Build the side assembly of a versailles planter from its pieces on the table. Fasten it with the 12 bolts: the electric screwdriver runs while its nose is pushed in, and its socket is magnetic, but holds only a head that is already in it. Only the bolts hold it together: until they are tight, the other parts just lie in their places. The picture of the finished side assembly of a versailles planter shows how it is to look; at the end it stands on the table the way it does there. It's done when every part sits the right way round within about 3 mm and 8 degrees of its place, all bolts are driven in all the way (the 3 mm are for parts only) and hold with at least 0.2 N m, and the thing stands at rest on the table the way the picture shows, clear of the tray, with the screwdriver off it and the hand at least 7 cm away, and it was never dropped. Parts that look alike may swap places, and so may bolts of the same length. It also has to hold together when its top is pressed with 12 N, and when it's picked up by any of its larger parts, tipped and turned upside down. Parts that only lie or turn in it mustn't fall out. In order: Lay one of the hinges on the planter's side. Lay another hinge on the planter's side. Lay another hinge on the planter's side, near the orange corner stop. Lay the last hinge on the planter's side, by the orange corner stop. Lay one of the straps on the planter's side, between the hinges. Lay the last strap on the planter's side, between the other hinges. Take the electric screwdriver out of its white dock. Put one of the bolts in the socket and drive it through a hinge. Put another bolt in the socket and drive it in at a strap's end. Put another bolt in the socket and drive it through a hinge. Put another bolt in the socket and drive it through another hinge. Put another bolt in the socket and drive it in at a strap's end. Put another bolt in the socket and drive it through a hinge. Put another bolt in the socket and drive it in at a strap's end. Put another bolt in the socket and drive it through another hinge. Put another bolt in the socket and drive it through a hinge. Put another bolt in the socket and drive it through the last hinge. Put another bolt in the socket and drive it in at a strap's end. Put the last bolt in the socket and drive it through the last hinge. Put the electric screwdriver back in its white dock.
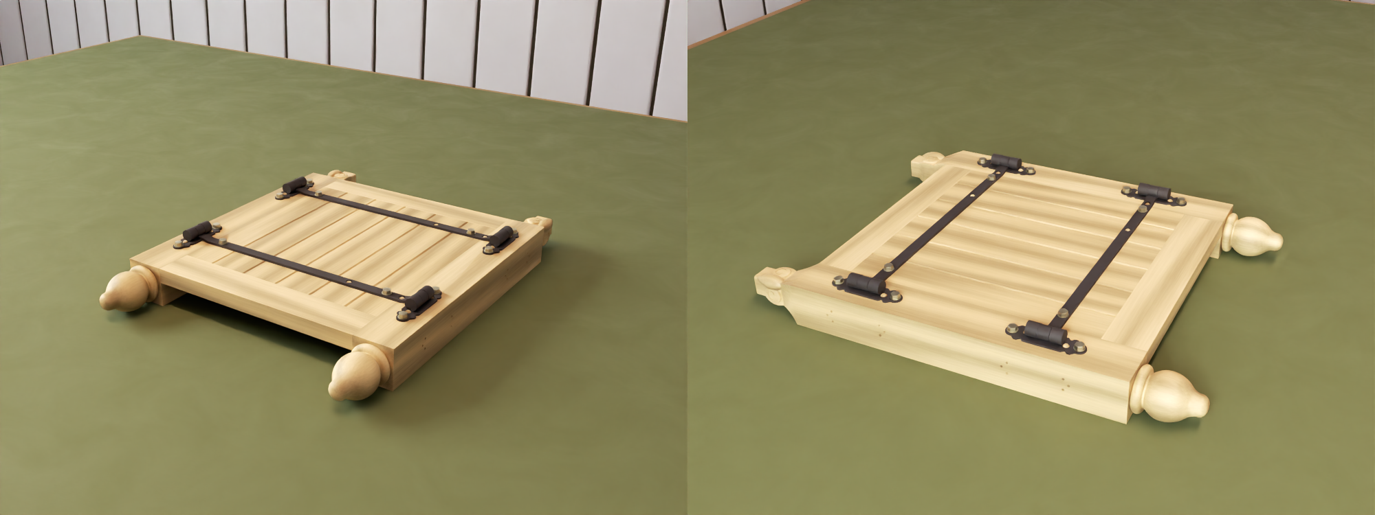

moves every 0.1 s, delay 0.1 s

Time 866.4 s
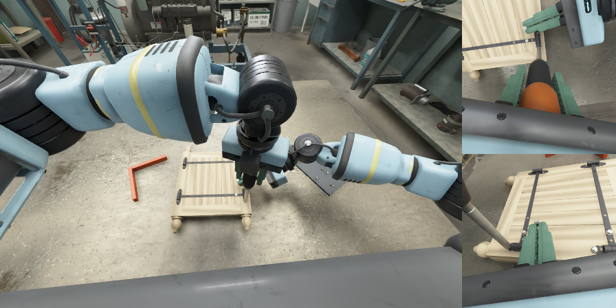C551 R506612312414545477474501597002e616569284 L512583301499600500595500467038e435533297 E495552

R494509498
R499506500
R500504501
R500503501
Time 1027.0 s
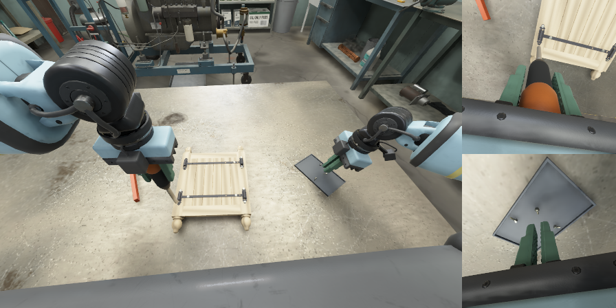C551 R582619330474597503491500400007e638554264 L462579298499600500600501504038e388534279 E495552

hold
hold
hold
hold
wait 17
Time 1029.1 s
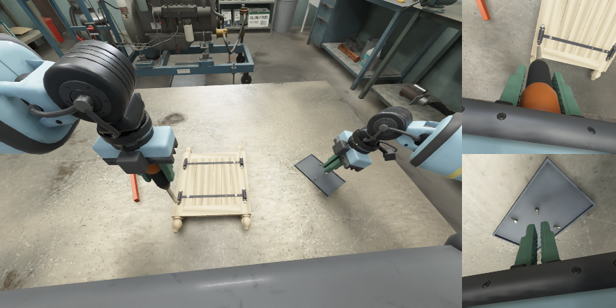C551 R582619330474597503491500400007e638554264 L462579298499600500600501504038e388534279 E495552

hold
hold
hold
hold
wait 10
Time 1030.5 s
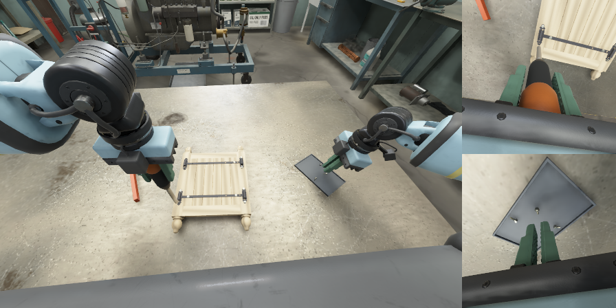C551 R582619330474597503491500400007e638554264 L462579298499600500600501504038e388534279 E495552

hold
hold
hold
hold
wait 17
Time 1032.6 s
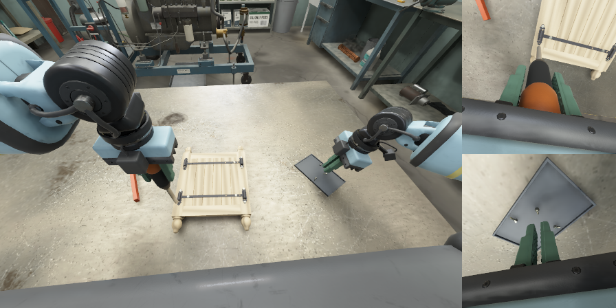C551 R582619330474597503491500400007e638554264 L462579298499600500600501504038e388534279 E495552

hold
hold
hold
hold
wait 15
